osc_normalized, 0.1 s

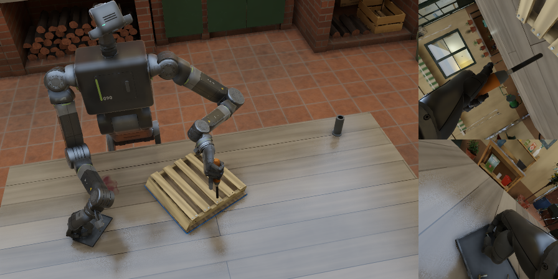R 475 -222 -1, 1 -10 -99, 6 -99 10, 2, tips 17 34 106, 18 60 108, 7 43 74, -10 41 66, -21 39 60. L 494 381 227, 57 76 -31, -78 62 8, 0, tips 66 -96 78, 22 -30 72, 6 -28 61, -11 -27 54, -28 -39 69. Base. Camera 1534 163 1415, -72 10 -68, 18 98 -4

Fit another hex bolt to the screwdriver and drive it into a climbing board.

[0.000, 0.000, 0.003, 0.000, 0.000, 0.000, 0.96, 0.000, 0.000, 0.000, 0.003, -0.009, -0.003, 0.000, 0.000, 0.000, 0.000, 0.000, 0.000, 0.000, 0.000, 0.000, 0.000, 0.000, 0.000, 0.000, 0.000, 0.000, 1.00, 0.000, 0.000, 0.000, 0.000, 0.000, 0.000, 0.000, 0.000, 0.000, 0.000, 0.000, 0.000, 0.000, 0.000, 0.000, 0.000, 0.000, 0.000]
